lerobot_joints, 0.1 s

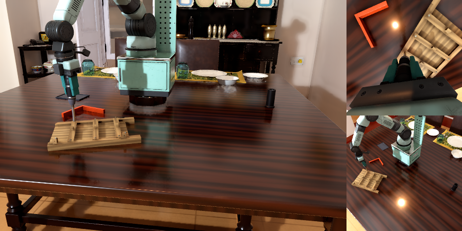R joints 21 43 -3 105 4 39 0, 419 -206 149, -10 5 -99, 44 90 0, 31. Camera 1436 313 429, -94 -12 -33, -13 99 1
{"j1.pos": 20.7, "j2.pos": 42.6, "j3.pos": -3.1, "j4.pos": 105.2, "j5.pos": 4.0, "j6.pos": 38.9, "j7.pos": -0.2, "grip.pos": 33}

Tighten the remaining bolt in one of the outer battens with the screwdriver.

{"j1.pos": 20.8, "j2.pos": 43.0, "j3.pos": -3.0, "j4.pos": 105.2, "j5.pos": 4.1, "j6.pos": 38.3, "j7.pos": -0.3, "grip.pos": 0}
